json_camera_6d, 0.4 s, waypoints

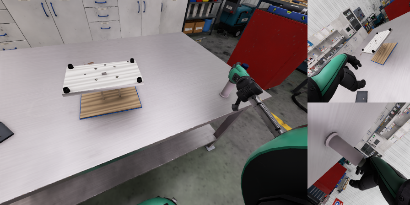R 453 -141 661, 82 -30 50, -57 -55 61, 21, tips 25 21 126, 23 52 114, 5 63 114, -12 74 120, -27 88 109. L -416 28 258, 0 38 93, -21 91 -37, 42, tips 15 -18 124, 24 -75 125, 6 -75 125, -10 -40 66, -21 -39 60. Base. Head -24 39. Camera 493, 7 -67 -74
{"right": {"position": [0.453, -0.141, 0.661], "rotation": [-0.090, 0.781, 0.618, -0.571, -0.549, 0.610], "gripper": 0.021, "thumb": [0.025, 0.021, 0.126], "index": [0.023, 0.052, 0.114], "middle": [0.005, 0.063, 0.114], "ring": [-0.012, 0.074, 0.120], "little": [-0.027, 0.088, 0.109]}, "left": {"position": [-0.416, 0.028, 0.258], "rotation": [0.978, 0.193, -0.082, -0.209, 0.906, -0.368], "gripper": 0.042, "thumb": [0.015, -0.018, 0.124], "index": [0.024, -0.075, 0.125], "middle": [0.006, -0.075, 0.125], "ring": [-0.010, -0.040, 0.066], "little": [-0.021, -0.039, 0.060]}, "base": [0.000, 0.000, 0.000], "head": [-0.423, 0.681]}

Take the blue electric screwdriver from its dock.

{"right": {"position": [0.454, -0.140, 0.661], "rotation": [-0.090, 0.783, 0.616, -0.572, -0.547, 0.611], "gripper": 0.000, "thumb": [0.034, 0.063, 0.104], "index": [0.021, 0.043, 0.063], "middle": [0.005, 0.039, 0.067], "ring": [-0.010, 0.036, 0.063], "little": [-0.022, 0.036, 0.057]}, "left": {"position": [-0.416, 0.028, 0.258], "rotation": [0.978, 0.193, -0.082, -0.210, 0.906, -0.368], "gripper": 0.042, "thumb": [0.015, -0.018, 0.124], "index": [0.024, -0.075, 0.125], "middle": [0.006, -0.075, 0.125], "ring": [-0.010, -0.040, 0.065], "little": [-0.021, -0.039, 0.060]}, "base": [0.000, 0.000, 0.000], "head": [-0.423, 0.681]}
